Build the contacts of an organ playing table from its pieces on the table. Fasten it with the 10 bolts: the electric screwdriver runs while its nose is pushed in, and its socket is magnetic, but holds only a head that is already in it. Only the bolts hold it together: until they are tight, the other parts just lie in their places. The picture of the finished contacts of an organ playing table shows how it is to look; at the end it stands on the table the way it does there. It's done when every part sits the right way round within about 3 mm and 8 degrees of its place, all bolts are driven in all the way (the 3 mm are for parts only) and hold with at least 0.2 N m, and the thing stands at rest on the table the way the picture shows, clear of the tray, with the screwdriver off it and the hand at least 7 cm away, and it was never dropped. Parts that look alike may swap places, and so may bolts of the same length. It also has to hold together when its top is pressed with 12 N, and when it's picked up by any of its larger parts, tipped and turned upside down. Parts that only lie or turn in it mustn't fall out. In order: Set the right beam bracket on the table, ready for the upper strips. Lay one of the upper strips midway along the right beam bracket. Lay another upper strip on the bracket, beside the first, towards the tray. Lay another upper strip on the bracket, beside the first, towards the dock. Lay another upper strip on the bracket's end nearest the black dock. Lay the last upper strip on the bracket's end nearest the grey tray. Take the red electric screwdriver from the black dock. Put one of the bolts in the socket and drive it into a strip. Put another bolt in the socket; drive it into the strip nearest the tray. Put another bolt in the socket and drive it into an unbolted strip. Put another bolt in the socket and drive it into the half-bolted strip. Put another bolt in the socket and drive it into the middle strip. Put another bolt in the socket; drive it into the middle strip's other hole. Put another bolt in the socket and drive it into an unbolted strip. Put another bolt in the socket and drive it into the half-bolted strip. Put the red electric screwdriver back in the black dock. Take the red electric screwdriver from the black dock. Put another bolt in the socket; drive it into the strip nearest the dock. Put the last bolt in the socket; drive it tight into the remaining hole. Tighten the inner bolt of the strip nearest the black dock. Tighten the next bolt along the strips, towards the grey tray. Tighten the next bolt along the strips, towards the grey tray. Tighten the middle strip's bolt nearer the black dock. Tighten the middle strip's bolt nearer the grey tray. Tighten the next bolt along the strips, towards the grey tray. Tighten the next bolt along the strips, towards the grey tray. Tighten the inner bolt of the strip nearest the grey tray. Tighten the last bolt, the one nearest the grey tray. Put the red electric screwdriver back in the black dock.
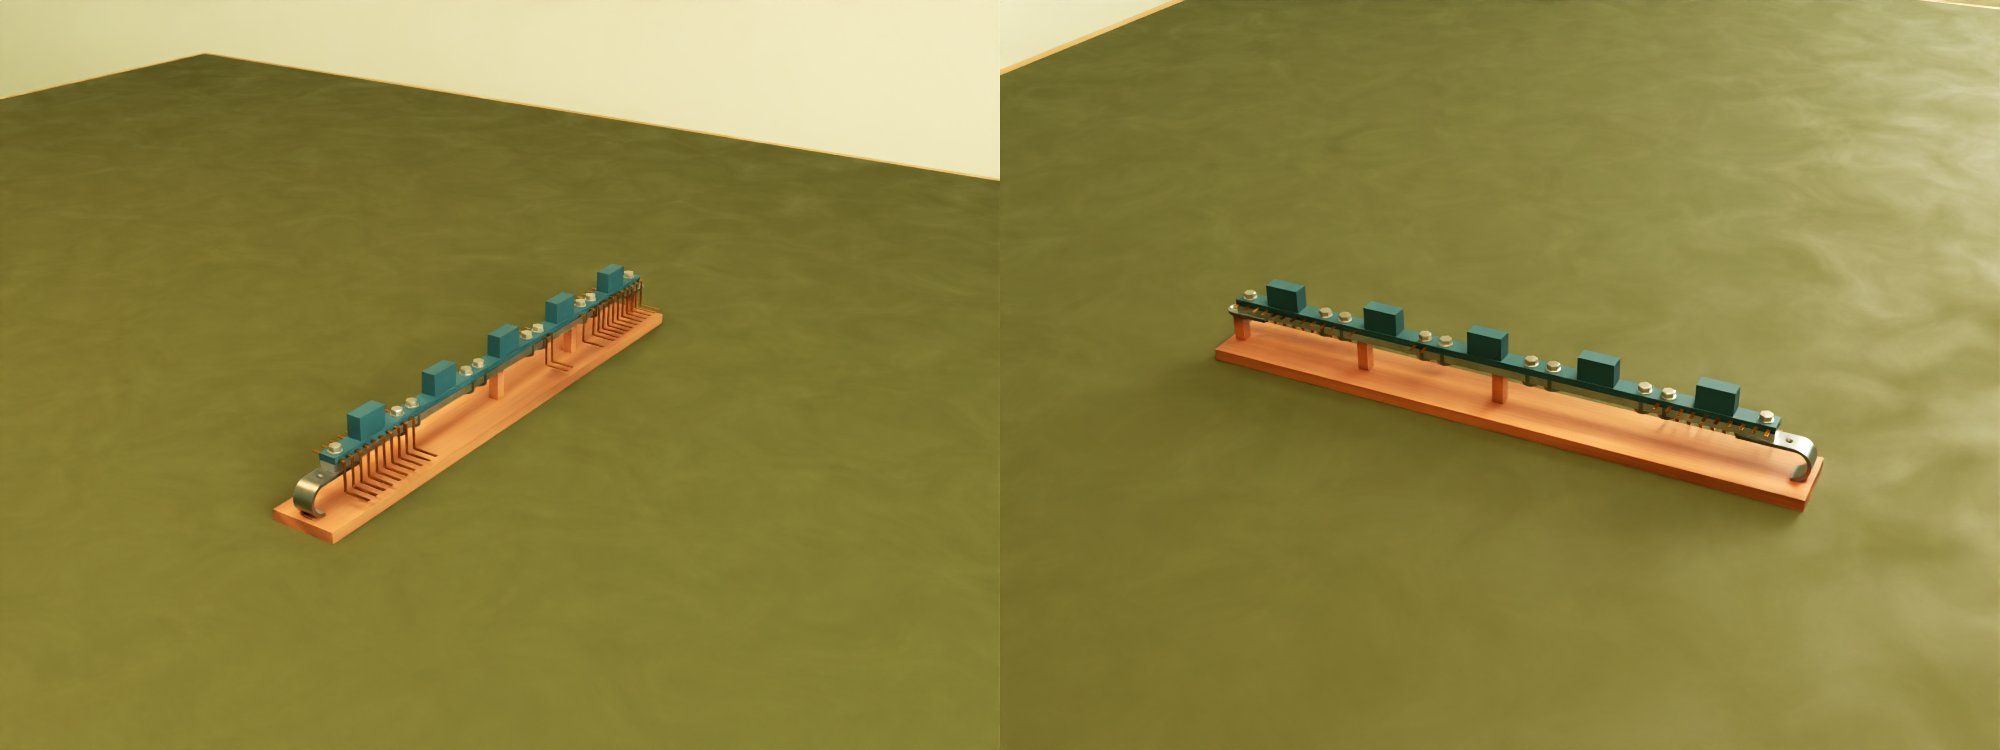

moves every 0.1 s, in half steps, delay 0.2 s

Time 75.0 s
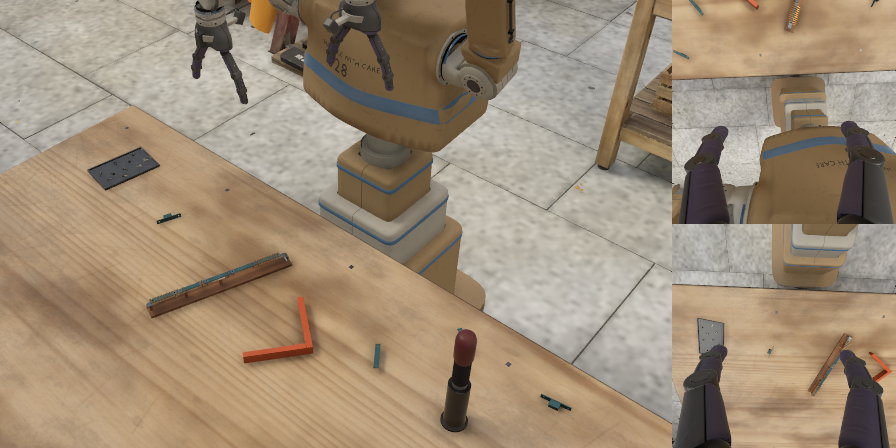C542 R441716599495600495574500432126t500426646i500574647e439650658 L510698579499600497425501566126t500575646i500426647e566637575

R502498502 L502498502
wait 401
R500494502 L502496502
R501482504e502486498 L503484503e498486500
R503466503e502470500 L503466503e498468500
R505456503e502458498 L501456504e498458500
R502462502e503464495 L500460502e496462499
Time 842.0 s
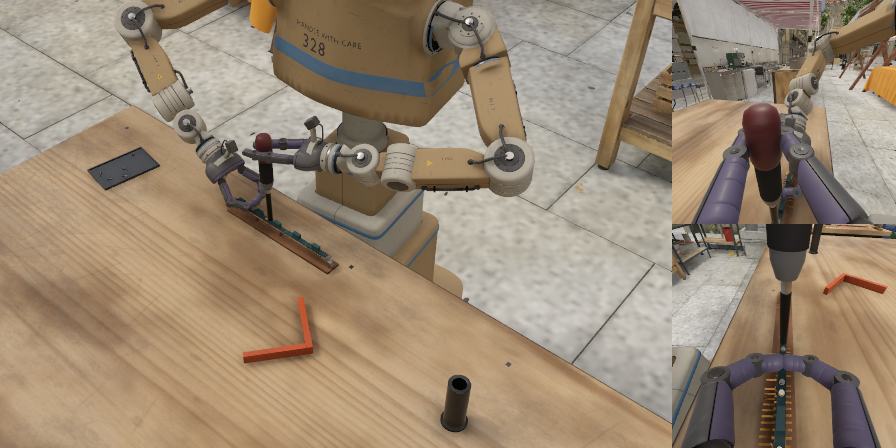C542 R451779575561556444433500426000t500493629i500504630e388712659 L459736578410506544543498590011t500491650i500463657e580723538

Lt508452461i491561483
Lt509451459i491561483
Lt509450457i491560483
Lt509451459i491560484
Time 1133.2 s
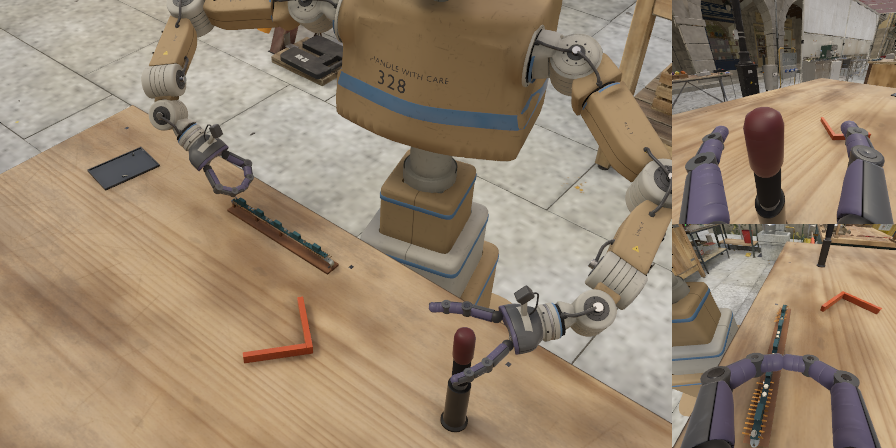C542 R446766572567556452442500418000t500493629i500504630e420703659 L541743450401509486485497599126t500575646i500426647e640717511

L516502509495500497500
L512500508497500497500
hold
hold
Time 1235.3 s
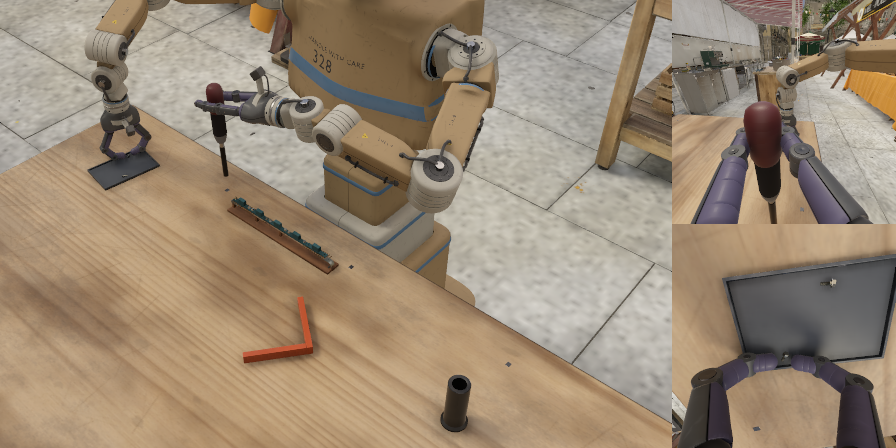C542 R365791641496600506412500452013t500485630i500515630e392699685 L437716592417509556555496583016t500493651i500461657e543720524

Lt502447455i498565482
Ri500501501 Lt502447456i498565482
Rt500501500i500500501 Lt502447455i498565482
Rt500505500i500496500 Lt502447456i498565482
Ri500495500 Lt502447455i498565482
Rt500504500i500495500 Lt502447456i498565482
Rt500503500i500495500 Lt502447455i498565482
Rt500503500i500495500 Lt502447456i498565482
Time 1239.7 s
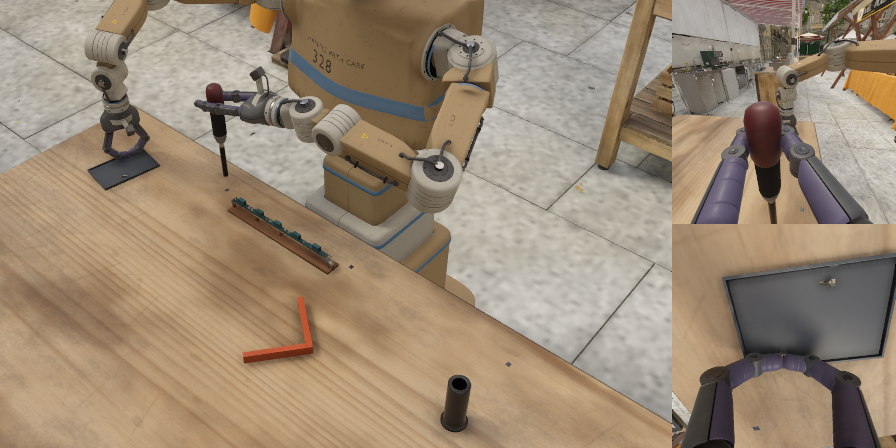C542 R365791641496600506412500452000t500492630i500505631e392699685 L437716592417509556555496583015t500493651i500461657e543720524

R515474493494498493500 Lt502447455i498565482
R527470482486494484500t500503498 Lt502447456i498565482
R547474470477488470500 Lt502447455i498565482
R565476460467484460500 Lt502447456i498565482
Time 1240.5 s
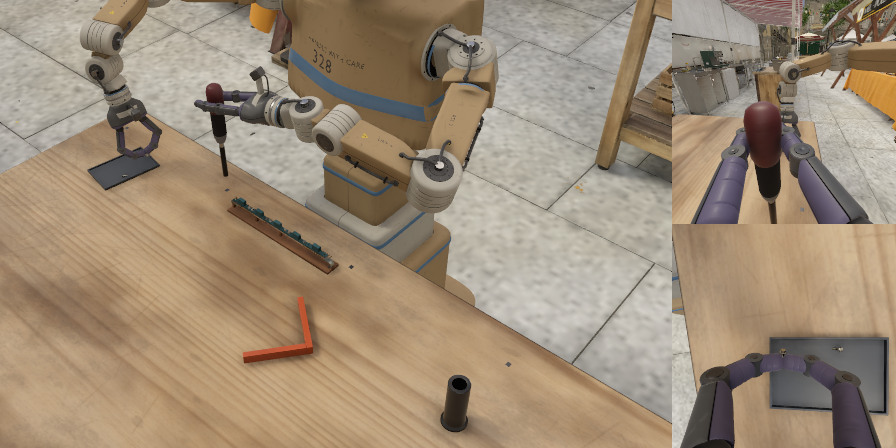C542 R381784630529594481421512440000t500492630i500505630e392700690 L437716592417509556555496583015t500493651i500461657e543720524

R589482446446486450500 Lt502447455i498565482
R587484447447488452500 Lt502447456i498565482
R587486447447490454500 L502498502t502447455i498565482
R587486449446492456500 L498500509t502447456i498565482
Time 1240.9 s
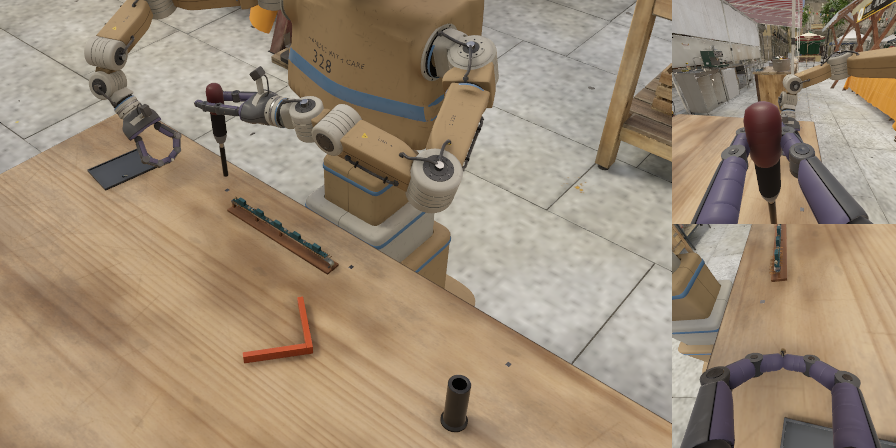C542 R399781618560567457433514427000t500492630i500505630e393708692 L437716592417509556555496583015t500493651i500461657e544720524

R585486449446494458500 L490508522t502447455i498565482
R580488452451498461500 L480518539t502447456i498565482
R565490460465500471500 L471528555t502447455i498565482
R551492469478500482500 L468532560t502447456i498565482
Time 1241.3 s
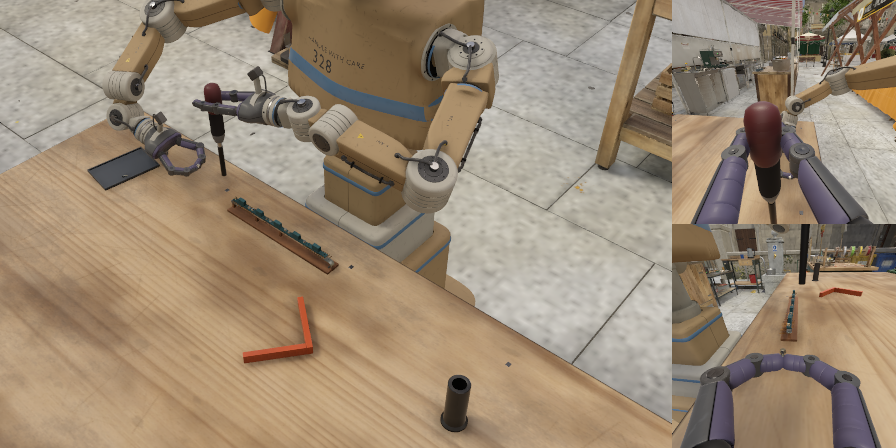C542 R417779606578528444441505419000t500492630i500505630e396723690 L435717595417509556556496583015t500493651i500461657e542721525

R535492480 L475524546t502447455i498565482
R520494490495502497500 L485514528t502447456i498565482
R509498496 L496502511t502447455i498565482
Lt502447456i498565482
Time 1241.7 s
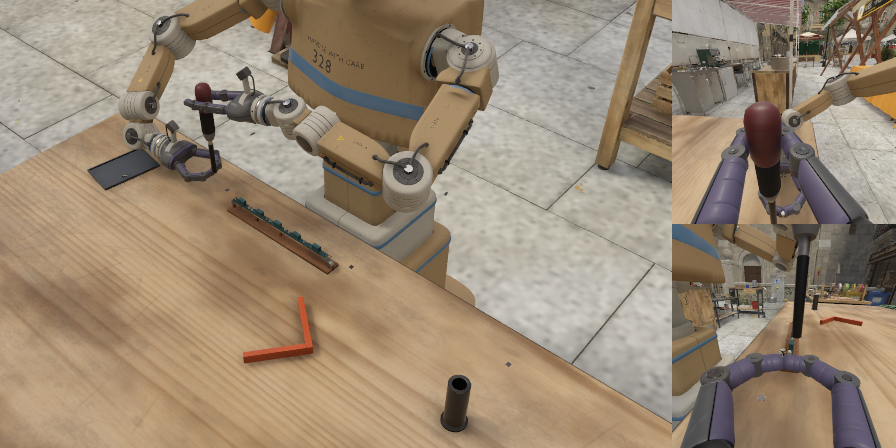C542 R426777600581511442442500419000t500492630i500505630e400733687 L428724605417509556556496583015t500493651i500461657e533726532

L504496501t502447455i498565482
Lt502447456i498565482
Lt502447455i498565482
Lt502447456i498565482
Lt502447455i498565482
Lt502447456i498565482
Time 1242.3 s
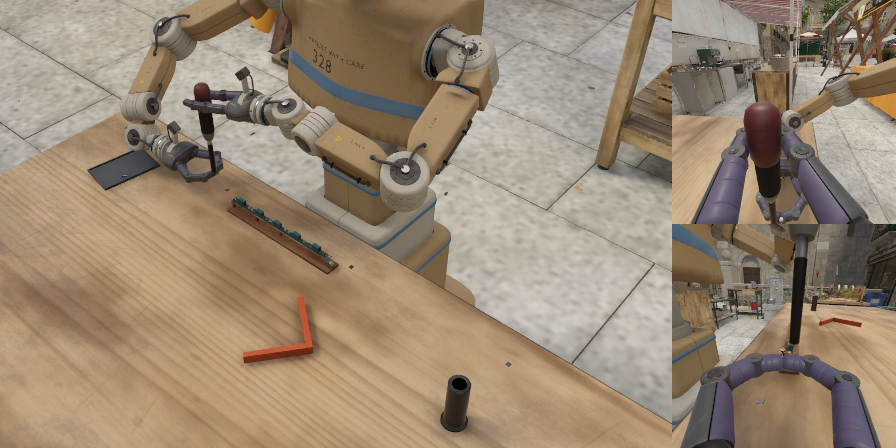C542 R426777600580510441441500419000t500492630i500505630e401734687 L428724606417509556555496583016t500494651i500461657e531727533

Lt502447455i498565482
R504496499 Lt502447456i498565482
Lt502447455i498565482
Lt502447456i498565482
Lt502447455i498565482
Lt502447456i498565482
Lt502447455i498565482
Lt502447456i498565482
Lt502447455i498565482
Lt502447456i498565482
Lt502447455i498565482
Lt502447456i498565482
Lt502447455i498565482
Lt502447456i498565482
Lt502447455i498565482
Lt502447456i498565482
Lt502447455i498565482
Lt502447456i498565482
Lt502447455i498565482
Lt502448456i498565482
Lt502447455i498565482
Lt502448456i498565482
Lt502448456i498565482
Lt502449458i498565482
Lt502448457i498565482
Lt502448457i498565482
Lt502448457i498565482
Lt502448457i498565482
Lt502448456i498565482
Lt502448457i498565482
Lt502448457i498565482
Lt502448457i498565482
Lt502447456i498565482
Lt502448458i498565482
Lt502447456i498565482
Lt502448458i498565482
Lt502447456i498565482
Lt502448458i498565482
Lt502447456i498565482
Lt502448458i498565482
Lt502447456i498565482
Lt502448458i498565482
Lt502447456i498565482
Lt502448458i498565482
Lt502447456i498565482
Lt502448458i498565482
Lt502447456i498565482
Lt502448458i498565482
Lt502447456i498565482
Lt502448458i498565482
Lt502447456i498565482
Lt502448458i498565482
Lt502447456i498565482
Lt502448458i498565482
Lt502447456i498565482
Lt502448458i498565482
Lt502447456i498565482
Lt502448458i498565482
Lt502447456i498565482
Lt502448458i498565482
Lt502447456i498565482
Lt502448458i498565482
Lt502447456i498565482
Lt502448458i498565482
Lt502447456i498565482
Lt502448458i498565482
Lt502447456i498565482
Lt502448458i498565482
Lt502447456i498565482
Lt502448458i498565482
Lt502447456i498565482
Lt502448458i498565482
Lt502447456i498565482
Lt502448458i498565482
Lt502447456i498565482
Lt502448458i498565482
Lt502447456i498565482
R503496497500498500500 Lt502448458i498565482
R502496491500496500500 Lt502447456i498565482
R501496485500494502500 Lt502448458i498565482
R501494485 Lt502447456i498565482
R503494487500496500500 Lt502448458i498565482
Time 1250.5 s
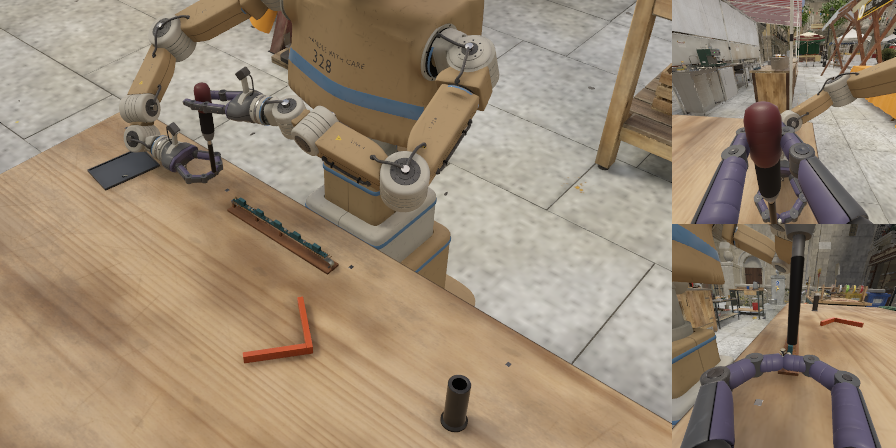C542 R426777599581510443442500418000t500492630i500505630e400734685 L428724606417509556555496583016t500494651i500461657e531727533

R504494491500496500500 Lt502447456i498566482
Lt502448458i498565482
R502494498 Lt502447456i498566482
Lt502448458i498566482
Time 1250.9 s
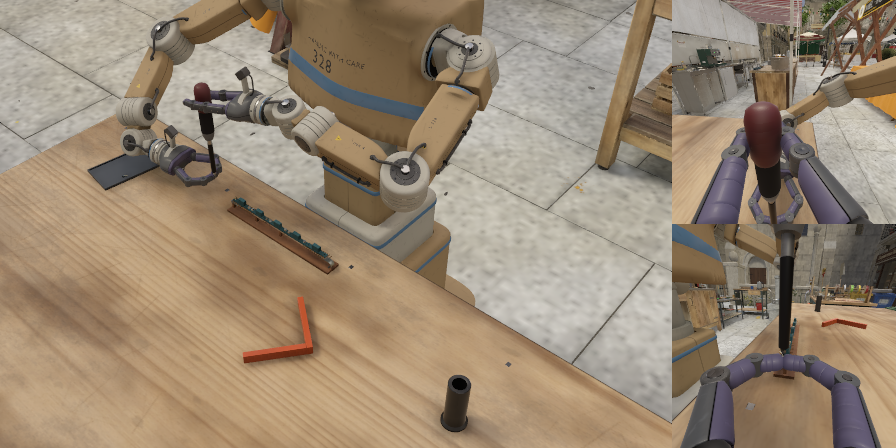C542 R426777596583510445445500416000t500492630i500505630e400733680 L428724606417509556555496583016t500494651i500461657e531727533

Lt502447456i498566481
Lt502448458i498566481
Lt502447456i498566481
Lt502448458i498565481
Lt502447456i498565482
Lt502448458i498564482
Rt500502499 Lt502447456i498564482
Lt502448458i498564482
Lt502447456i498564482
Lt502448458i498564482
Lt502447456i498564482
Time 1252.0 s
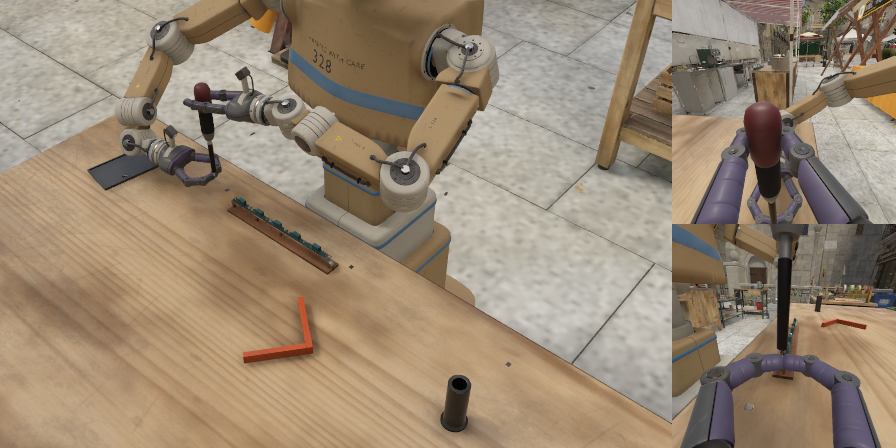C542 R426776596583511445445500416000t500492630i500505630e400733680 L428724606417509556555496583015t500494651i500462657e531727533

R504496501 Lt502448458i498564483
R505492503 Lt502447456i498564483
R505490503 Lt502448458i498564483
Lt502447456i498565483
R502494500 Lt502448458i498565483
Lt502447456i498565482
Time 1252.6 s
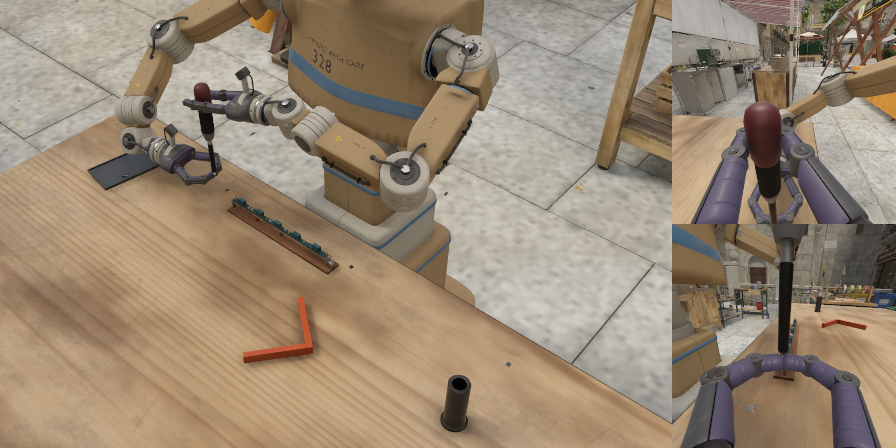C542 R426776596583511445445500416000t500492630i500505630e400733681 L428724606417509556555496583016t500494651i500461657e531727533

R504496499 Lt502448458i498565482
L502492500t502447456i498565482
L502488500t502448458i498564482
L502482502t502447456i498564482
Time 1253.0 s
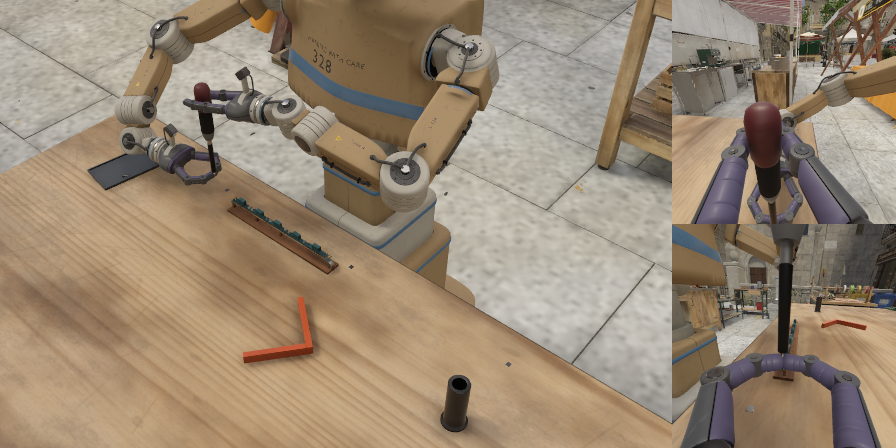C542 R426776596583511445445500416000t500492630i500505630e400733681 L428724606417509556555496583015t500494651i500462657e531727533

L504482501t502448458i498564483
R502498500t500502499 L504486501t502447456i498564483e497488497
Lt502448458i498564483
Lt502447456i498565483
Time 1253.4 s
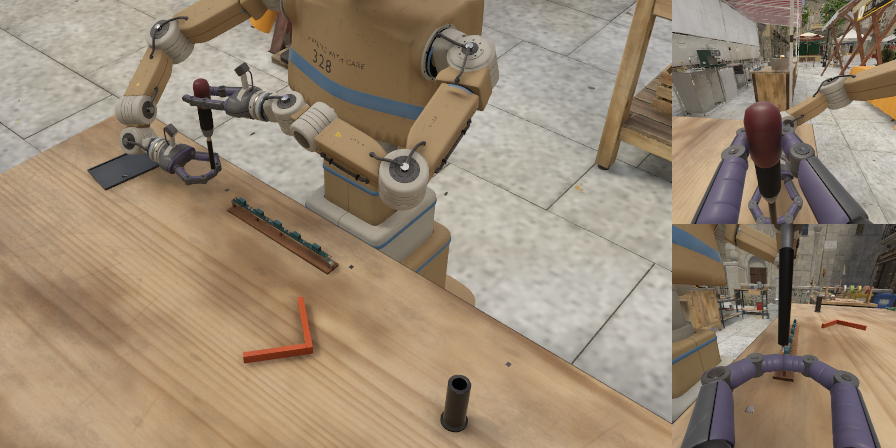C542 R426776596583511445445500416000t500493629i500503630e400733681 L428721606417509556555496583016t500494651i500462657e531726533

Ri500496498 Lt502448458i498565483
Lt502447456i498565482
Lt502448458i498565482
Rt500503499 Lt502447456i498565482
Lt502448458i498564482
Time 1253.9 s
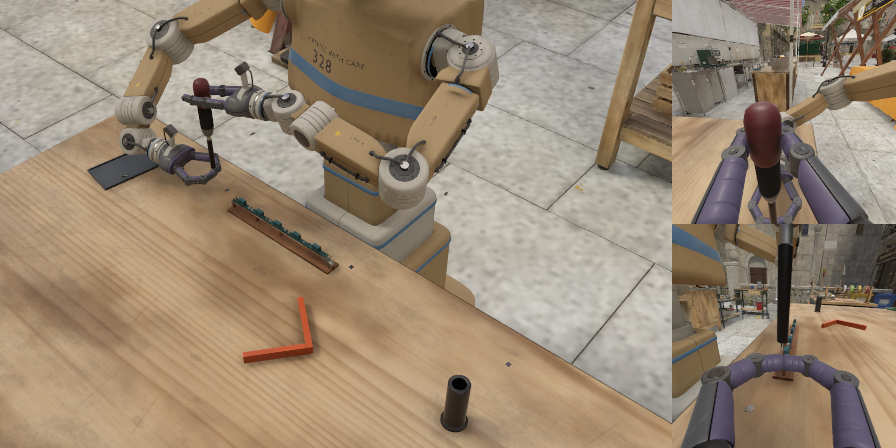C542 R426776596583511445445500416000t500493629i500503630e400733680 L428721606417509556555496583015t500494651i500462657e531725532

Lt502447456i498564482
Lt502448458i498564483
R504496501 Lt502447456i498564483
Lt502448458i498564483
Lt502447456i498565483
Lt502448458i498565483
Lt502447456i498565482
Lt502448458i498565482
Lt502447456i498565482
Lt502448458i498564482
Lt502447456i498564482
Lt502448458i498564483
Lt502447456i498564483
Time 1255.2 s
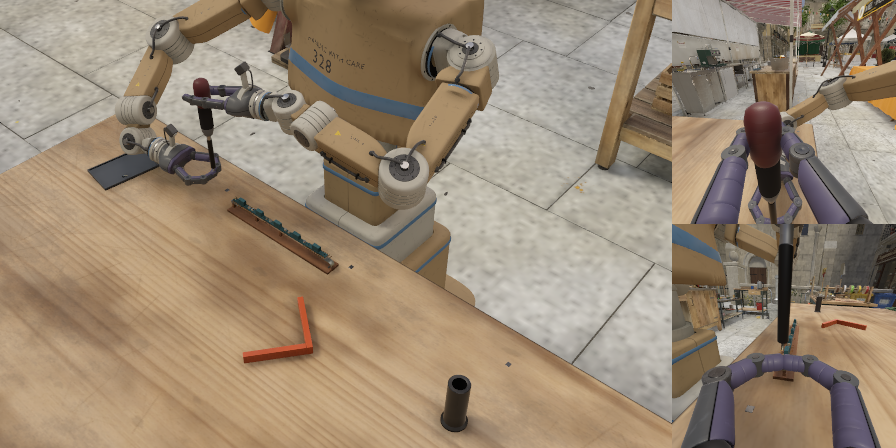C542 R426776596583511445445500416000t500494630i500504630e400733681 L428721606417509556555496583016t500494651i500461657e531725532

Lt502448458i498564483
Lt502447456i498565483
Lt502448458i498565483
Lt502447456i498565482
Lt502448458i498565482
Lt502447456i498565482
Lt502448458i498564482
Lt502447456i498564482
Lt502448458i498564483
Lt502447456i498564483
Lt502448458i498564483
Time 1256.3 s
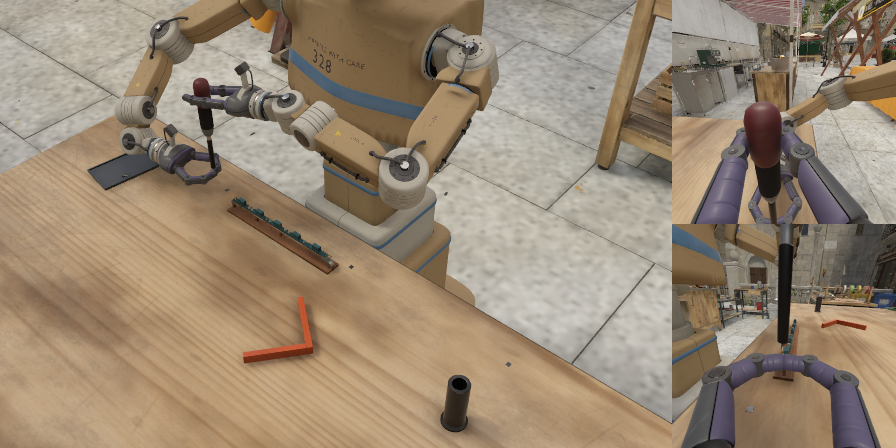C542 R426776596583511445445500416000t500494630i500504630e400733681 L428721606417509556555496583015t500494651i500462657e531725532

Lt502447456i498565483
Lt502448458i498565483
Lt502447456i498565482
Lt502448458i498565482
Lt502447456i498565482
Lt502448458i498564482
Lt502447456i498564482
Lt502448458i498564483
Lt502447456i498564483
Lt502448458i498564483
Lt502447456i498565483
Lt502448458i498565483
Lt502447456i498565482
Lt502448458i498565482
Lt502447456i498565482
Lt502448458i498564482
Lt502447456i498564482
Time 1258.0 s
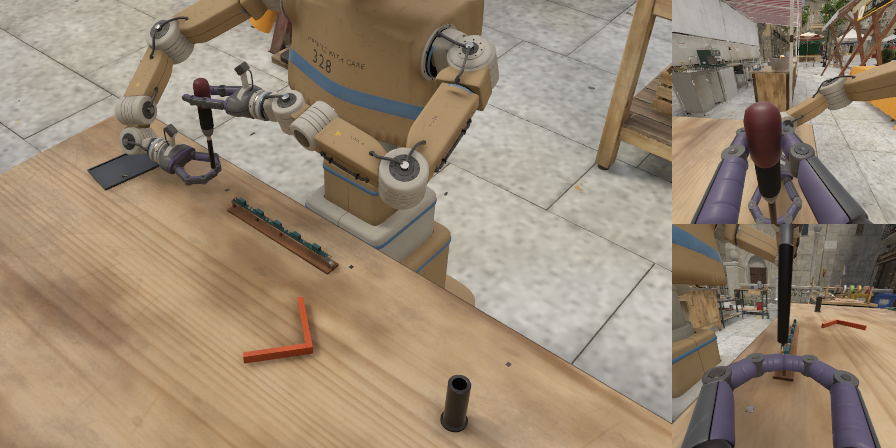C542 R426776596583511445445500416000t500494630i500504630e400733681 L428721606417509556555496583015t500494651i500462657e531725532

Lt502448458i498564482
R506496499 L509494494t502447456i498564483
R509498496502500502500 L519494486t502448458i498564483
R525496482505502505500e498496500 L538496467t502447456i498564483
R545496464508504510500 L559498451t502448458i498565483
R564494445512506516500 L573500439t502447456i498565483e583498460
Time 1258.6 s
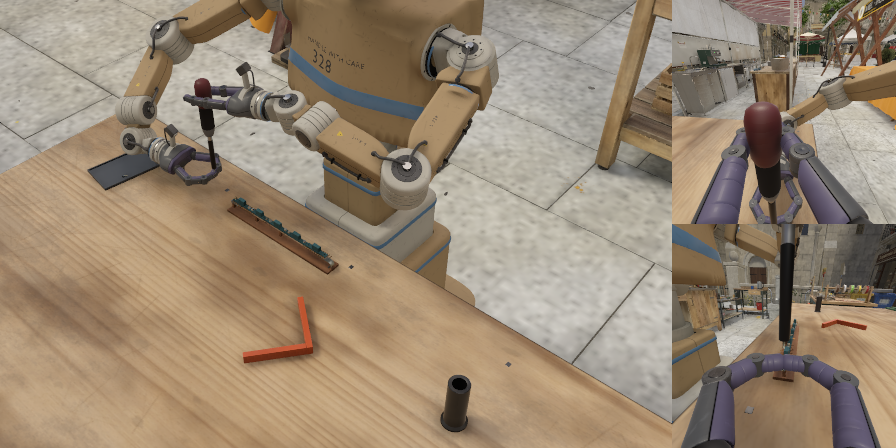C542 R427776595583511445445500416000t500494630i500504630e400733680 L429721605417509555555496583016t500494651i500461657e532725531

R578494434514506519500 L578506434t502448458i498565482
R583494429517508521500 L580508432t502447456i498565482
R585496429517508523500 L580506434t502448458i498565482e605490476
R585496431517510523500 L578506434t502447456i498564482
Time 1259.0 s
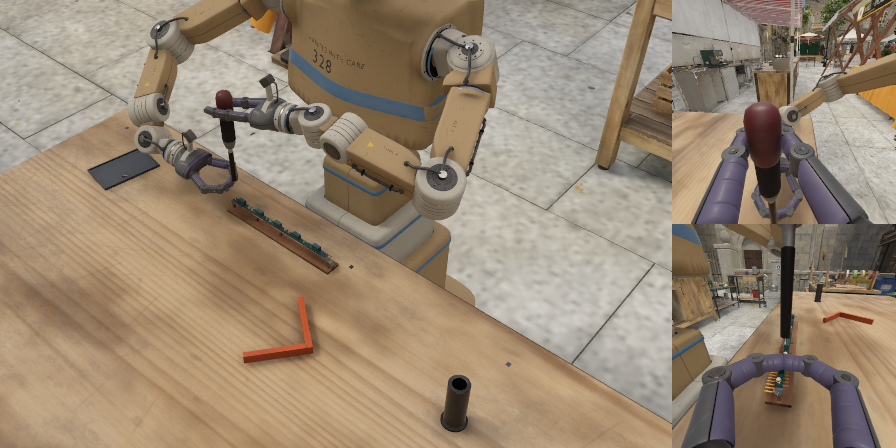C542 R438776585580523444443501418000t500494630i500504630e400733679 L443722593417509555555496583016t500494651i500461657e549725524

R587496430517510523500 L578508434t502448458i498564482
R583496431515510521500e520496420 L576510435502500500500t502447456i498564483
R582496432515510521500 L578508434t502448458i498564483
R571502440512508518500 L576510435t502447456i498564483
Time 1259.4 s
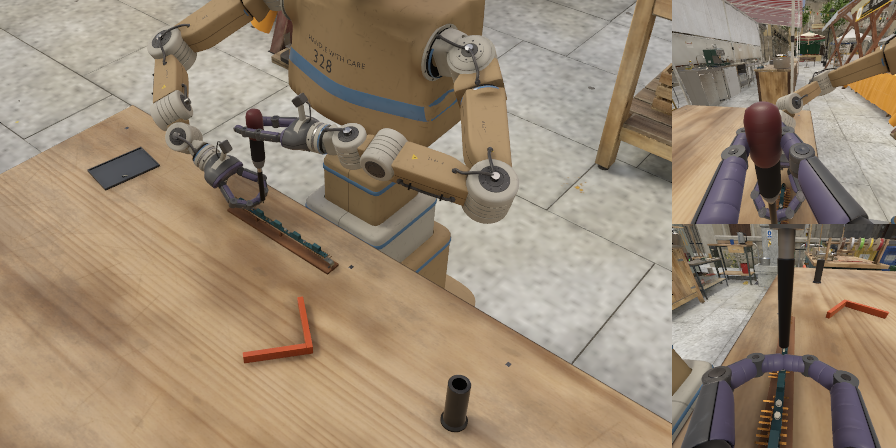C542 R456776571572542444438502422000t500494630i500504630e403734668 L459724579417509555555496583015t500494651i500462657e571723520

R557510453509506514500 L571510438t502448458i498565483
R533514474 L556514453t502447456i498565483
R516512488 L540516467t502448458i498565482
R506508499500502500500 L524514480t502447456i498565482
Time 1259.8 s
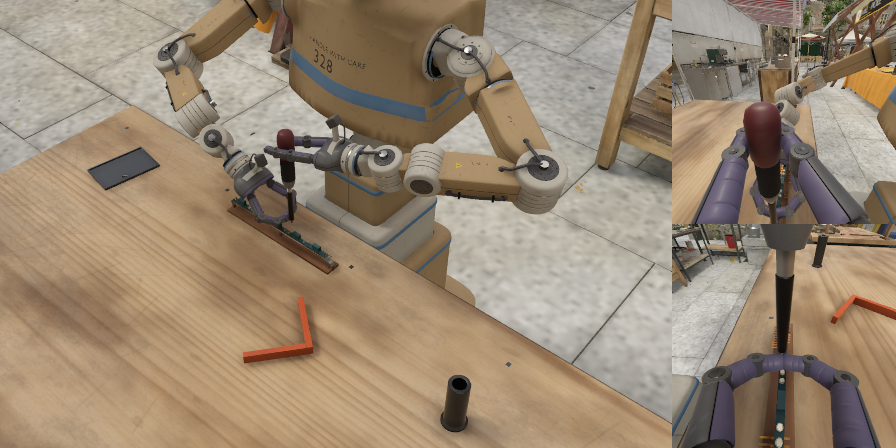C542 R470777558563555445434501425000t500494630i500504630e409733652 L474727565417509555555495584016t500494651i500461657e591719523

L512510491t502448458i498565482
L505506497t502447456i498564482
Lt502448458i498564482
Lt502447456i498564482
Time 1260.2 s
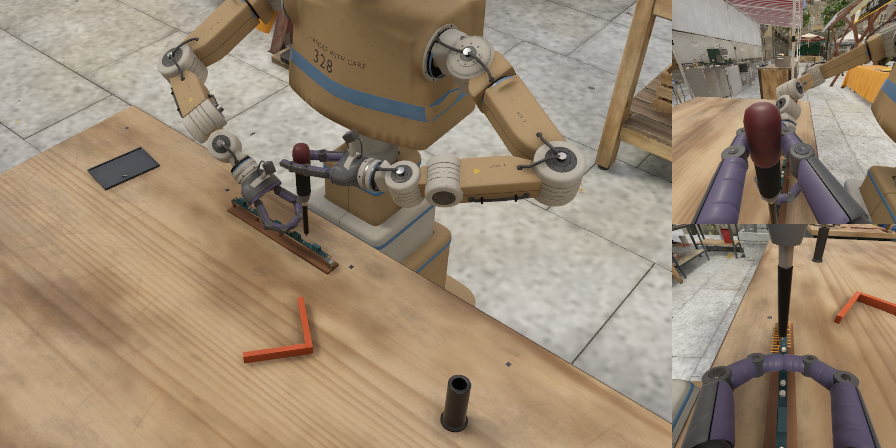C542 R472779556562556445433501426000t500494630i500504630e411735650 L481730560417509555555495583015t500494651i500462657e598717525

Lt502448458i498564483
Lt502447456i498564483
Lt502448458i498564483
Lt502447456i498565483
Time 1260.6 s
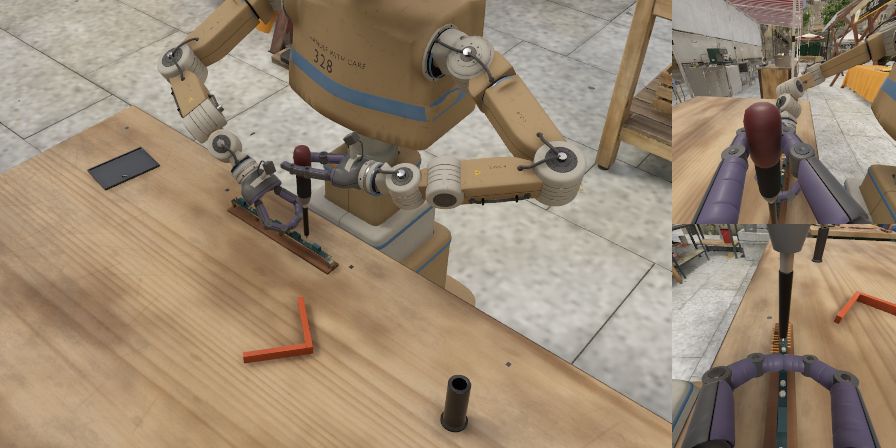C542 R472779556562556444433501426000t500494630i500504630e411735650 L481731559417509555555495583015t500494651i500462657e598717525

Lt502448458i498565482
Lt502447456i498565482
Lt502448458i498565482
Lt502447456i498565482
Lt502448458i498564482
Lt502447456i498564482
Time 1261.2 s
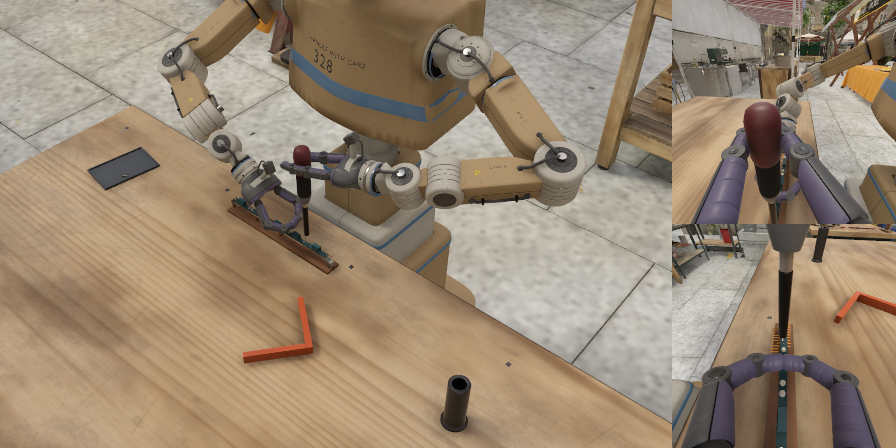C542 R472779556562556444433501426000t500494630i500504630e411735650 L481731559417509555555495583015t500494651i500462657e598717525

Lt502448458i498564482
Lt502447456i498564483
Lt502448458i498564483
Lt502447456i498564483
Lt502448458i498565483
Lt502447456i498565483
Lt502448458i498565482
Lt502447456i498565482
Lt502448458i498566482
Lt502447456i498565482
Lt502448458i498564482
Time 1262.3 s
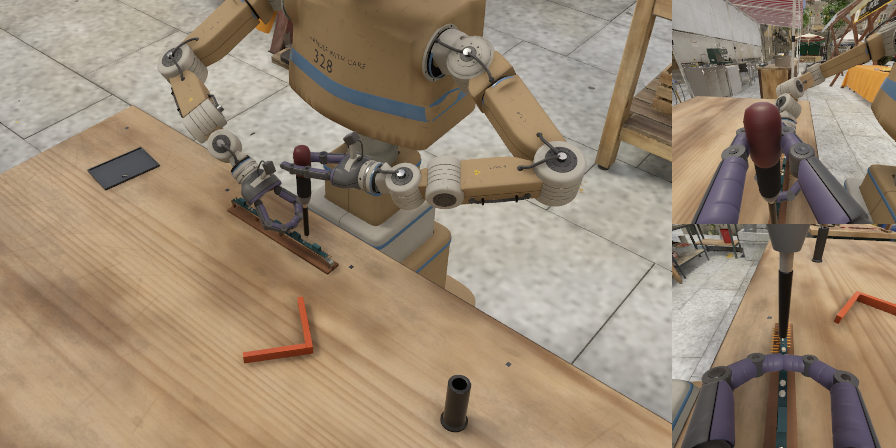C542 R472779556562556444433501426000t500494630i500504630e411735650 L481731559417509555555495583015t500494651i500462657e598717525

Lt502447456i498564482
Lt502448458i498564482
Lt502447456i498564482
Lt502448458i498564482
Lt502447456i498564483
Lt502448458i498564483
Lt502447456i498564483
Lt502448458i498565483
Lt502447456i498565482
Lt502448458i498565482
Lt502447456i498565482
Lt502448458i498565482
Lt502447456i498564482
Lt502448458i498564482
Lt502447456i498564482
Lt502448458i498564482
Lt502447456i498564483
Lt502448458i498564483
Lt502447456i498564483
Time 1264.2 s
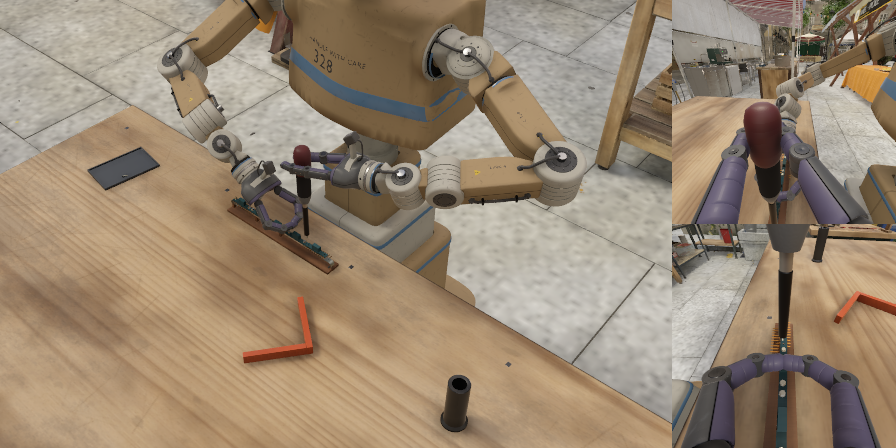C542 R472779556562556444433501426000t500494630i500504630e411735650 L481731559417509555555495583016t500494651i500461657e598717525

Lt502448458i498565483
Lt502447456i498565482
Lt502448458i498565482
Lt502447456i498565482
Lt502448458i498565482
L502498502t502447456i498564482
L502500502t502448458i498564482
L502504500t502447456i498564482
L503508497t502448458i498564483
L503508497t502447456i498564483
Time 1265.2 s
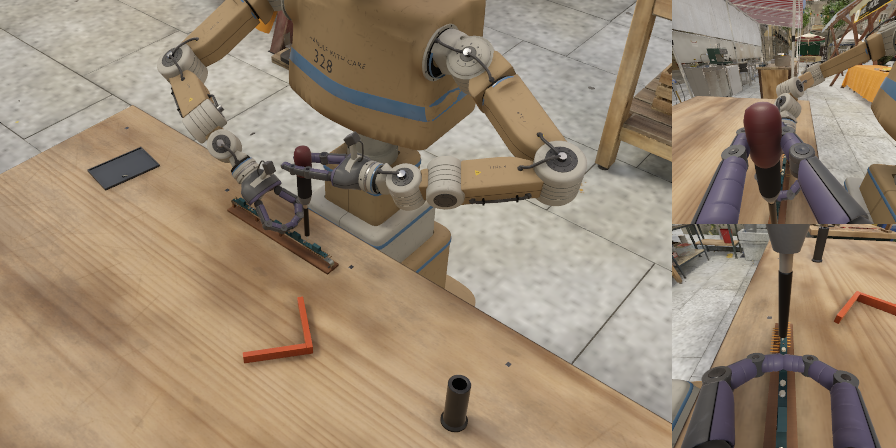C542 R472779556562556444433501426000t500494630i500504630e411735650 L481731559417509555555495583015t500494651i500462657e598717525

L502508498t502448458i498564483
L500504500t502447456i498565483
L500502502t502448458i498565482
Lt502447456i498565482e495494497
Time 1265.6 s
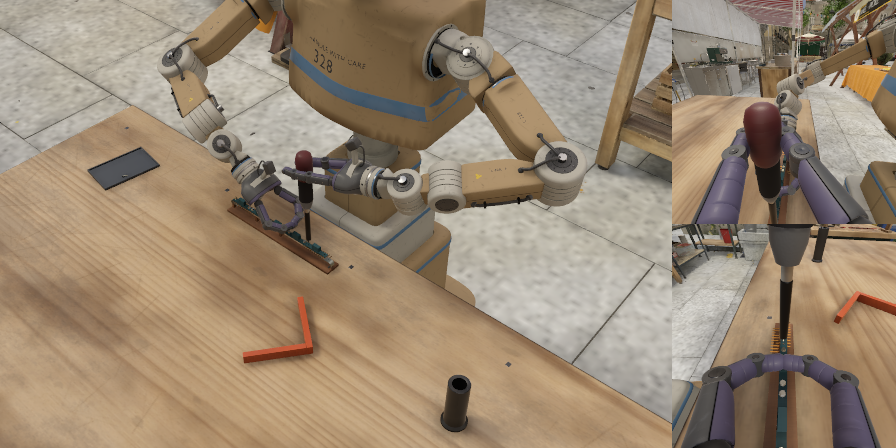C542 R472779556562556444433501426000t500494630i500504630e411735650 L482734558417509555555495583016t500494651i500461657e599718525

Lt502448458i498565482
Lt502447456i498565482
Lt502448458i498564482
Lt502447456i498564482
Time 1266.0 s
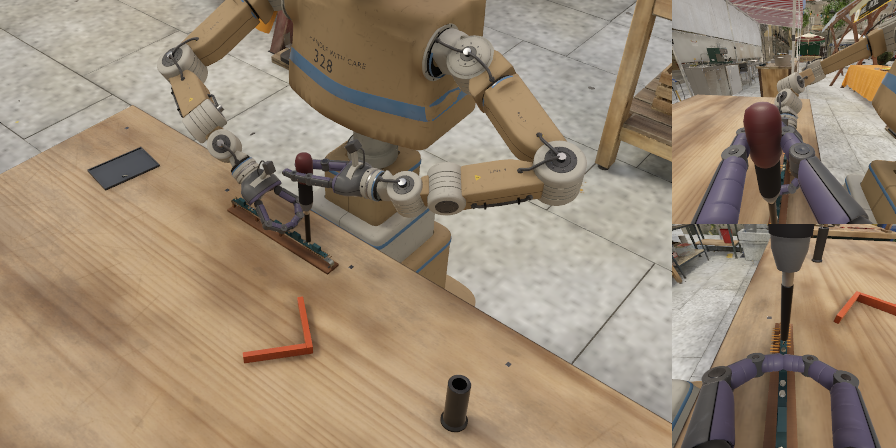C542 R472779556562556444433501426000t500494630i500504630e411735650 L482734558417509555555495583015t500494651i500462657e598717525

Lt502448458i498564482
Lt502447456i498564482
Lt502448458i498564483
Lt502447456i498564483
Lt502448458i498564483
Lt502447456i498565483
Lt502448458i498565482
Lt502447456i498565482
Lt502448458i498565482
Lt502447456i498565482
Lt502448458i498564482
Lt502447456i498564482
Lt502448458i498564482
Lt502447456i498564482
L499502504t502448458i498564482
L499506506t502447456i498564483
L499504504t502448458i498564483
Lt502447456i498564483
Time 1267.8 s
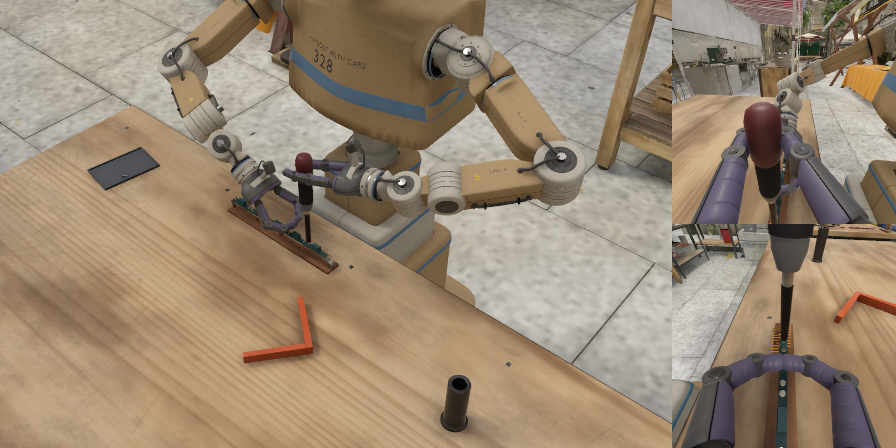C542 R472779556562556444433501426000t500494630i500504630e411735650 L482735558417509555555495583015t500494651i500462657e598717525

Lt502448458i498565483
Lt502447456i498565482
Lt502448458i498565482
Lt502447456i498565482
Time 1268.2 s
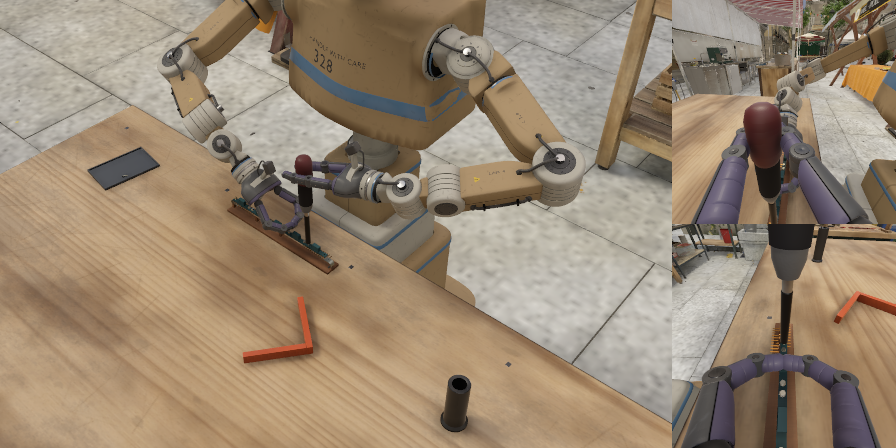C542 R472779556562556444433501426000t500494630i500504630e411735650 L481736558417509555555495583016t500494651i500461657e598718525

Lt502448458i498565482
Lt502447456i498564482
Lt502448458i498564482
Lt502447456i498564482
Lt502448458i498564482
Lt502447456i498564482
Lt502448458i498564483
Lt502447456i498564483
Lt502448458i498564483
Lt502447456i498565483
Lt502449458i498565482
Lt502447456i498565482
Lt502449458i498565482
Lt502448457i498565482
Lt502449458i498564482
Lt502448457i498564482
Lt502448457i498564482
Lt502448457i498564482
Lt502449458i498564482
Lt502447456i498564482
Lt502449458i498564483
Lt502448457i498564483
Lt502448457i498564483
Lt502448456i498565483
Lt502448457i498565482
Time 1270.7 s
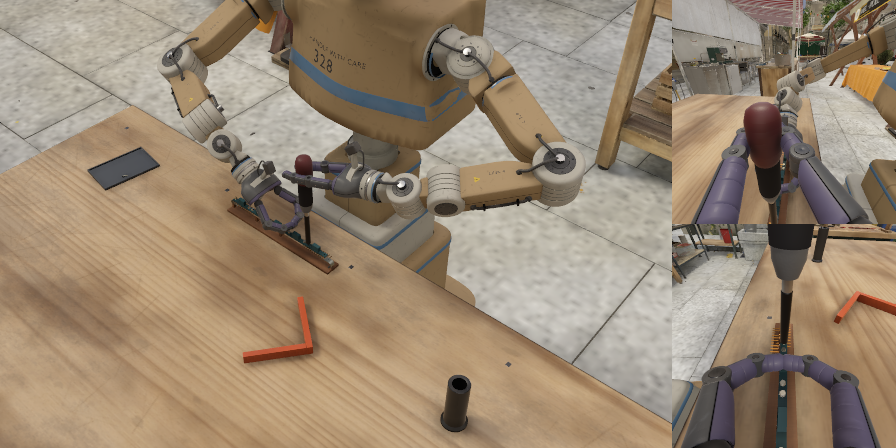C542 R472779556562556444433501426000t500494630i500504630e411735650 L481736558417509555555495583015t500493651i500462657e598718525

Lt502448456i498565482
Lt502449458i498565482
Lt502448457i498565482
Lt502449458i498564482
Lt502448456i498564482
Lt502449458i498564482
Lt502448457i498564482
Lt502448457i498564482
Lt502448457i498564482
Lt502449458i498564483
Lt502447456i498564483
Lt502449458i498564483
Lt502448457i498565483
Lt502449458i498565482
Lt502448457i498565482
L500498502t502449458i498565482
L500502502t502448457i498565482
L499504504t502449458i498564482
Lt502448457i498564482
Lt502449458i498564482
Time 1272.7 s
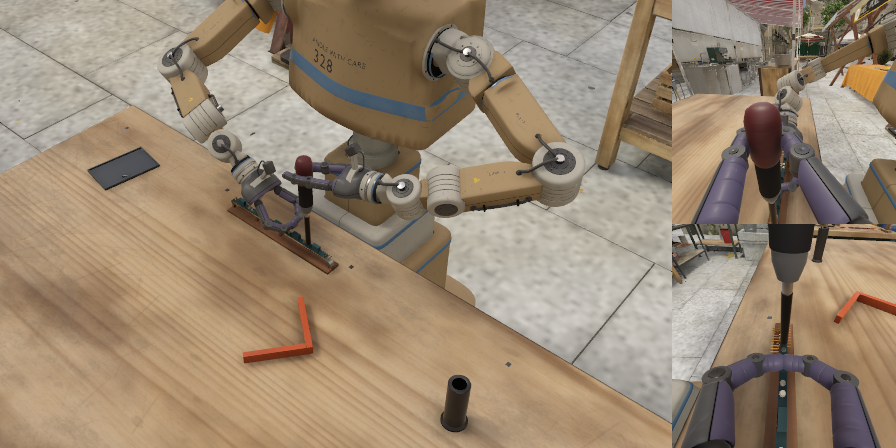C542 R472779556562556444433501426000t500494630i500504630e411735650 L481736558417509555555495583015t500493651i500462657e598718525

Lt502448456i498564482
Lt502449458i498564482
Lt502448457i498564482
Lt502448457i498564482
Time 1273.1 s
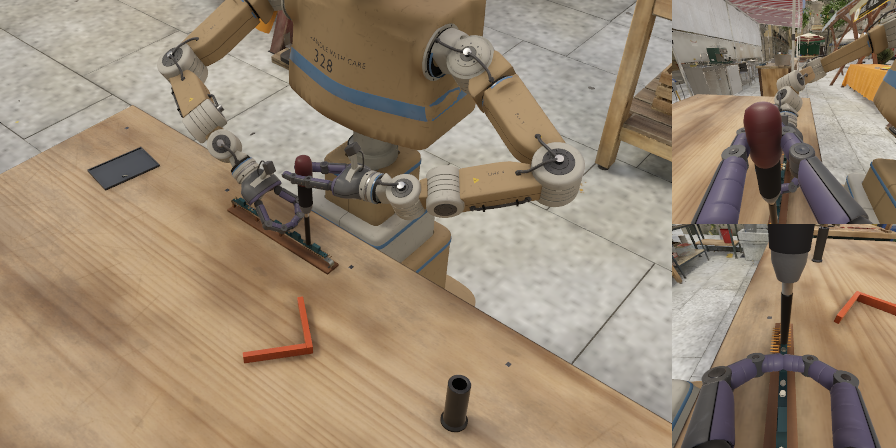C542 R472779556562556444433501426000t500494630i500504630e411735650 L481736558417509555555496583014t500493651i500462657e598718525

Lt502448457i498564483
Lt502448457i498564483
Lt502448457i498564483
Lt502448457i498565482
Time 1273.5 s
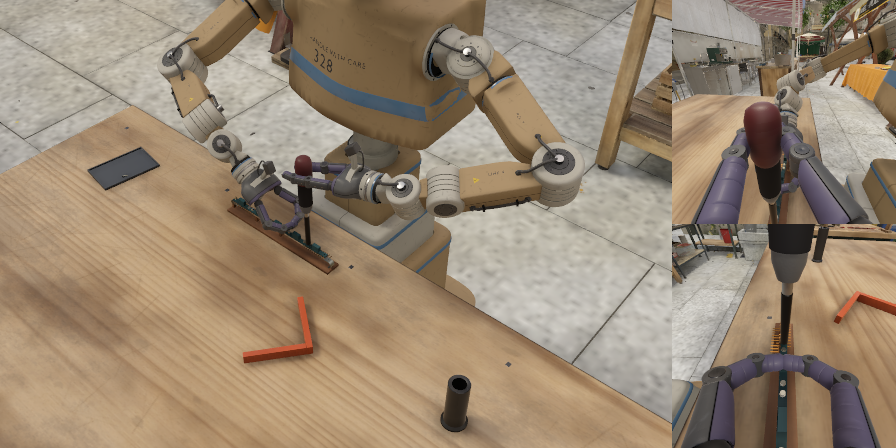C542 R472779556562556444433501426000t500494630i500504630e411735650 L481736558417509555555496583015t500493651i500462657e598718525

Lt502448457i498565482
Lt502449458i498565482
Lt502448457i498565482
Lt502449458i498564482
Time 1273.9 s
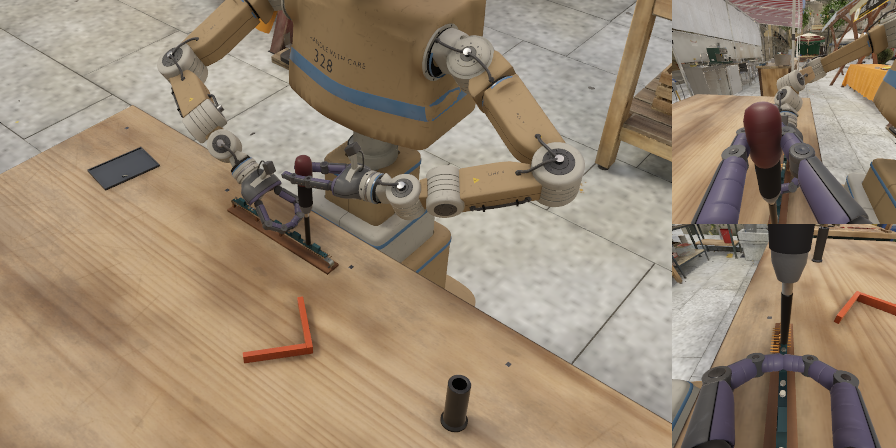C542 R472779556562556444433501426000t500494630i500504630e411735650 L481736558417509555555496583015t500493651i500462657e598718525

Lt502448457i498564482
Lt502449458i498564482
Lt502448456i498564482
Lt502449458i498564482
